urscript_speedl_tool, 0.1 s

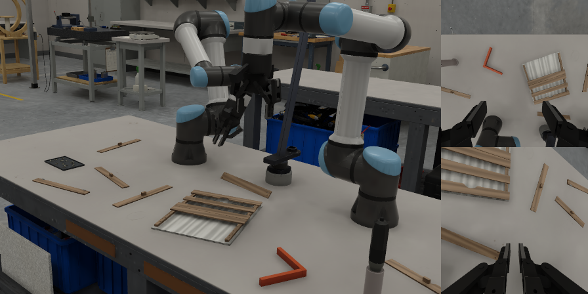R 12 525 1822, -41 89 -17, -88 -34 33, 14. L 97 300 1315, -1 100 -1, -75 0 66, 85. Camera 698, 1 29 96, 100 -3 0

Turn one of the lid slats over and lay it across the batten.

speedl(in_tool([-0.113, -0.060, -0.028, -0.19, 0.40, -1.28]), a=5) # right
rq_move(213) # right
speedl(in_tool([0.000, 0.000, 0.000, 0.00, 0.00, 0.00]), a=5) # left
rq_move(0) # left
